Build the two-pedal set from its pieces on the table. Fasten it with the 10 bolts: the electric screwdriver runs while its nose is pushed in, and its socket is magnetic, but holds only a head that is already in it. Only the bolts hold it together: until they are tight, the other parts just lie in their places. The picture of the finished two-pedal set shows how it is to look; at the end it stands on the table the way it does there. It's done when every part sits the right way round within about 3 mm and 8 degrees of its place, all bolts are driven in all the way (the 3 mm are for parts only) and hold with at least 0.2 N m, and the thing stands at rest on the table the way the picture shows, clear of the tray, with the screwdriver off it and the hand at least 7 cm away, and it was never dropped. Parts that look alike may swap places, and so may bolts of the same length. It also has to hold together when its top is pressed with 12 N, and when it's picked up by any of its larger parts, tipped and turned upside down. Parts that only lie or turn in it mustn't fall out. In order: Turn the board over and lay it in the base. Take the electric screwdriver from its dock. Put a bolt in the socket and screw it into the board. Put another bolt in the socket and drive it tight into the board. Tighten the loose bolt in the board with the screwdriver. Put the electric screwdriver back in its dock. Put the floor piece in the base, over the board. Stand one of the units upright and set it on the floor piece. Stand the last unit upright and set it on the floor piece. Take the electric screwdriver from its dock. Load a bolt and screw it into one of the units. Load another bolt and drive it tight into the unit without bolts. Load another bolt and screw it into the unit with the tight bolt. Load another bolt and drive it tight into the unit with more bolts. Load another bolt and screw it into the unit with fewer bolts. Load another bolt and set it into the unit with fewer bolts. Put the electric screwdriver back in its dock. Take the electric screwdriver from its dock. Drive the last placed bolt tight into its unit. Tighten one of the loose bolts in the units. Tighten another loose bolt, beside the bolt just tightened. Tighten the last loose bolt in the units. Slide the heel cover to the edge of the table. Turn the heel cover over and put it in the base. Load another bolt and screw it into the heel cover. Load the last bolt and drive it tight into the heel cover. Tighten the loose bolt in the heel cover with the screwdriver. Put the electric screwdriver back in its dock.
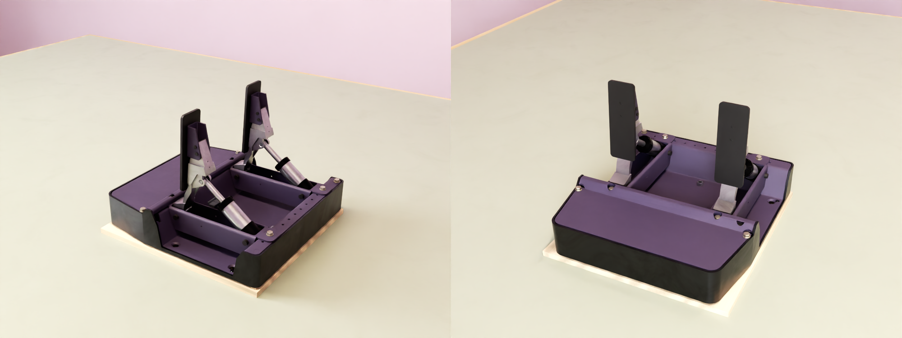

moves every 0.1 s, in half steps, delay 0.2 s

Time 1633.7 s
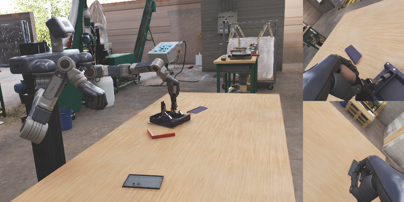C514 R438583554499600500597501477000t516544605i520550607m506544566r490542559l478541554e375593532 L531605715500600498420499440021t517472624i525438625m506434626r490457556l478459551e450565751

Ri500495497m500500499 L506502496m500514495
Rt502503499i500498499m501500500 L504502495
Rt502502499i500499499m500500502r500499502l500500501 L503502499i499506498
Rt503502499m500500503l501499502 L503506497t499478493i498509497
Rt503504499i501497499r500499502 L503506499
